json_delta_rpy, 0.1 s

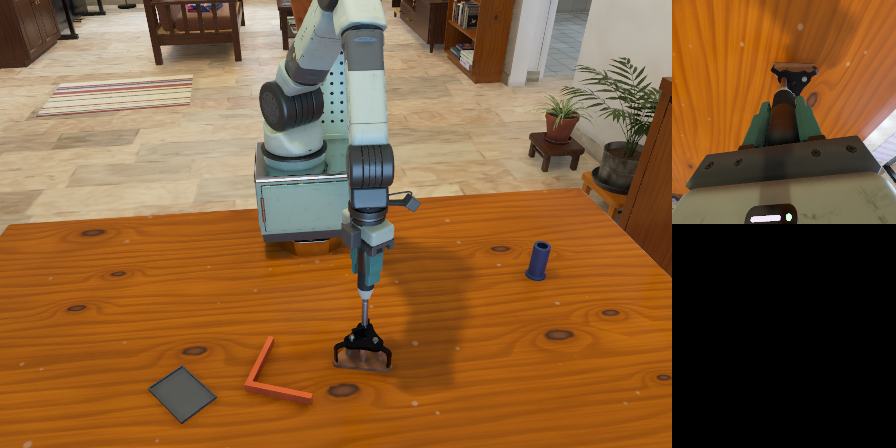R 422 85 198, -1 -1 -100, 88 47 -1, 33. Camera 1198 -45 817, -83 8 -55, 10 99 -1

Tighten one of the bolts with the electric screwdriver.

{"arm": {"position": {"x": -0.1, "y": 0.5, "z": 0.4}, "grip": 0.00}}
